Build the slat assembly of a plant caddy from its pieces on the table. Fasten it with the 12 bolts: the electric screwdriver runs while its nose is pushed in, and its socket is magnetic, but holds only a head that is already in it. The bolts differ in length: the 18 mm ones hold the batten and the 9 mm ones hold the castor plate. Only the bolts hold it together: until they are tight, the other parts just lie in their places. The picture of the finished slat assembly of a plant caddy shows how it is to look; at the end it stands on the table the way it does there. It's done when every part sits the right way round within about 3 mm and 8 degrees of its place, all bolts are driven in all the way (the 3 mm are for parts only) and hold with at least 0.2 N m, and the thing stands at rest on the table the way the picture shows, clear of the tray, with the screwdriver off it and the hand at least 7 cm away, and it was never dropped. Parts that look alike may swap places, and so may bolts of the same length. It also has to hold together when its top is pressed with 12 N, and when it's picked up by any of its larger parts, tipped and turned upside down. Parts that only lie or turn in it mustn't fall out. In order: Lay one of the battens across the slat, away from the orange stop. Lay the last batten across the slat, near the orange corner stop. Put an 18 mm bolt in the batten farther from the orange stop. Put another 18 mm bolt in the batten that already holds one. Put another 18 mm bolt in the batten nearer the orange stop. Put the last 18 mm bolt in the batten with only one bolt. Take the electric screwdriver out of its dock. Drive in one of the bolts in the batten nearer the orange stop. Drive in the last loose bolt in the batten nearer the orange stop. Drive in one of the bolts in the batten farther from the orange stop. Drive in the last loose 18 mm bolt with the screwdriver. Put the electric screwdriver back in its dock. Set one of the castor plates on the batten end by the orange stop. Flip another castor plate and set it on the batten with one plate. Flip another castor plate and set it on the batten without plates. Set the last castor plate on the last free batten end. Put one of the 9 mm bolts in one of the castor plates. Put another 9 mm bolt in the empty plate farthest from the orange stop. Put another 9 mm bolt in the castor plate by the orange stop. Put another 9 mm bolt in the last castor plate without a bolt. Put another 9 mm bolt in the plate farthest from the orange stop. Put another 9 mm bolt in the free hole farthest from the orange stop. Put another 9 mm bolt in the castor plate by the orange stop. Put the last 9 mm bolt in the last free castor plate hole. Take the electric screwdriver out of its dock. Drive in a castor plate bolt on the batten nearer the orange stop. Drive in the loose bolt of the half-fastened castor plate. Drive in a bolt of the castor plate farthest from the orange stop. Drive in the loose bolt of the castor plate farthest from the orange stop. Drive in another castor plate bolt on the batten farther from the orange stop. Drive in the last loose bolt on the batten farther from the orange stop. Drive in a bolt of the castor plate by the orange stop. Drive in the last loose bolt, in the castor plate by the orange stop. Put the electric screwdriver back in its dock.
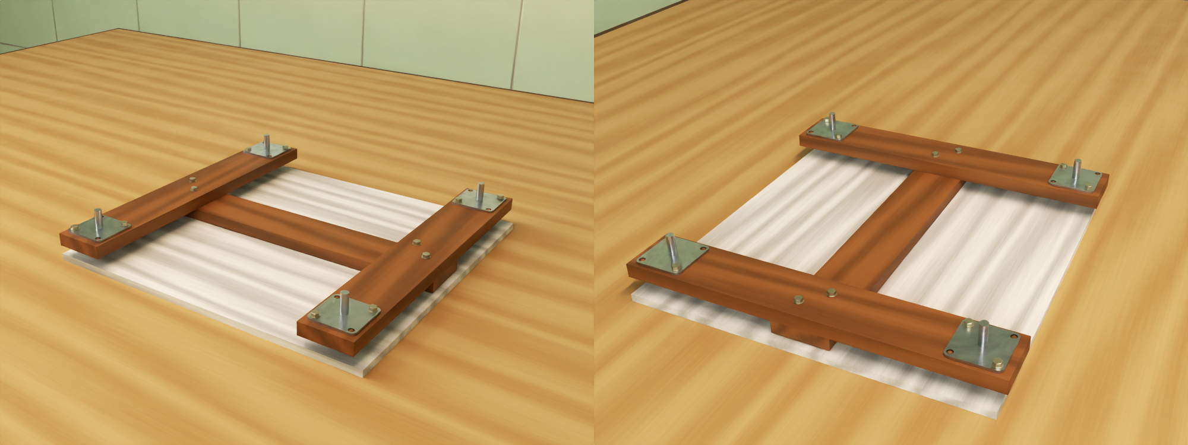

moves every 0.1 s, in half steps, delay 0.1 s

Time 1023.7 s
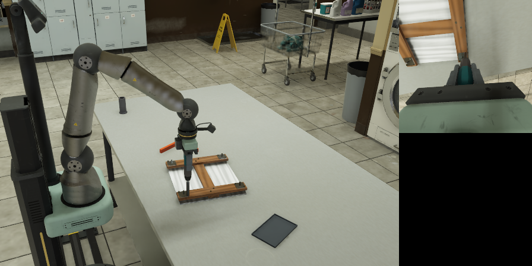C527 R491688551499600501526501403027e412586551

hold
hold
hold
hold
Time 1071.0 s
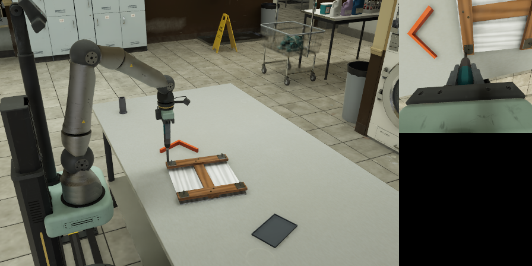C527 R466688612500600501525501403027e406585561

hold
R500510500
hold
hold
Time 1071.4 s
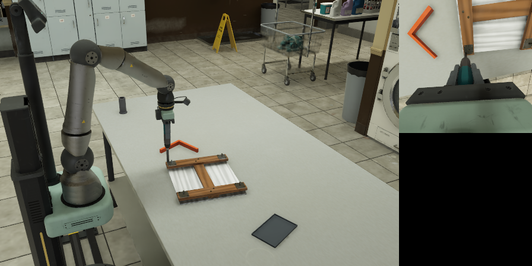C527 R466688612500600501525501403027e406585561

hold
hold
hold
R500510500
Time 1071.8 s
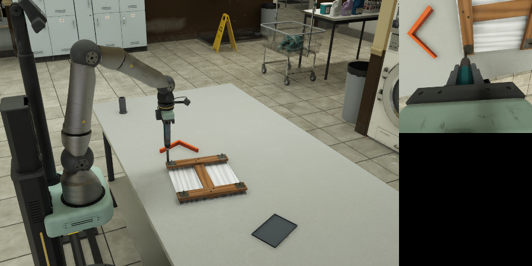C527 R466688612500600501525501403027e406585561

hold
hold
hold
hold
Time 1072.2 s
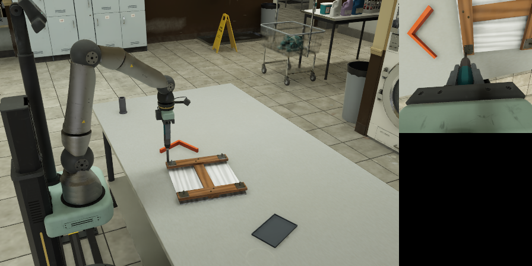C527 R466688612500600501525501403027e406585561

hold
hold
hold
R500508500
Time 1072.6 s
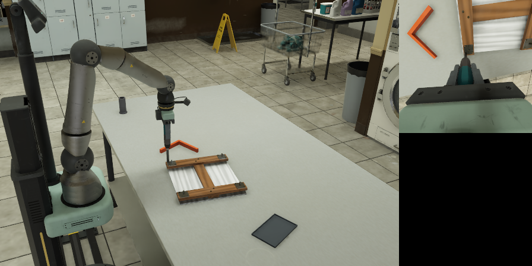C527 R466688612500600501525501403027e406585561

hold
R500510500
hold
hold
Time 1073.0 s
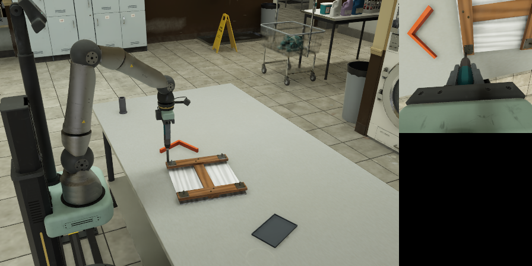C527 R466688612500600501525501403027e406585561

hold
hold
hold
hold
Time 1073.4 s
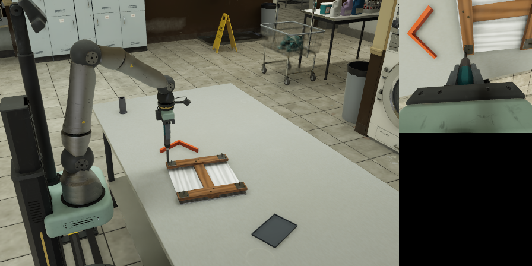C527 R466688612500600501525501403027e406585561

hold
hold
hold
hold
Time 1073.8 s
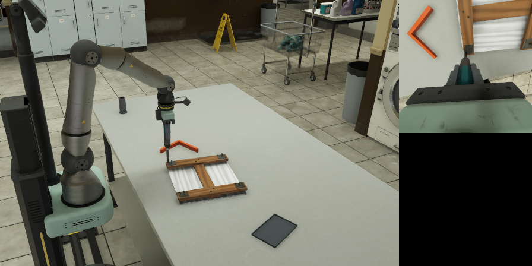C527 R466688612500600501525501403027e406585561

hold
hold
hold
hold
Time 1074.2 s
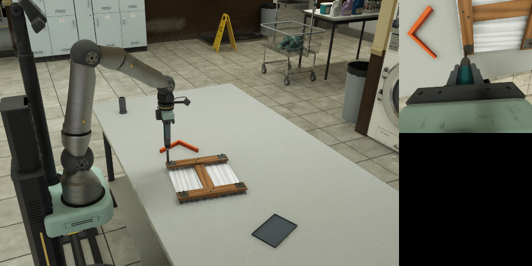C527 R466688612500600501525501403027e406585561

hold
hold
hold
hold
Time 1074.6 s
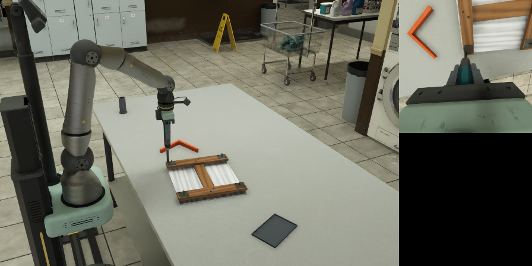C527 R466688612500600501525501403027e406585561

hold
hold
hold
hold
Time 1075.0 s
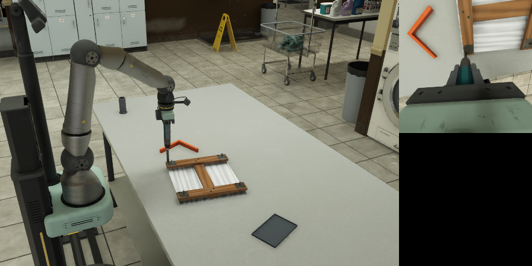C527 R466688612500600501525501403027e406585561

hold
hold
hold
hold
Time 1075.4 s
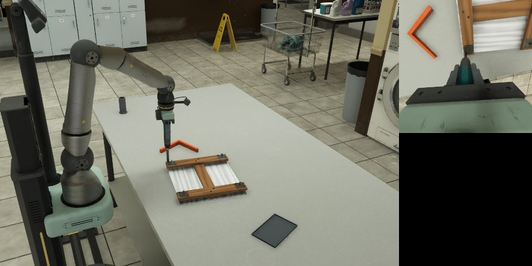C527 R466688612500600501525501403027e406585561

hold
hold
hold
hold
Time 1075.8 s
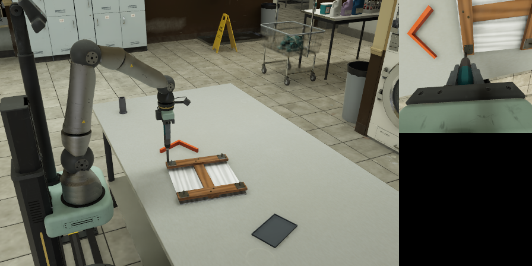C527 R466688612500600501525501403027e406585561

hold
hold
hold
hold
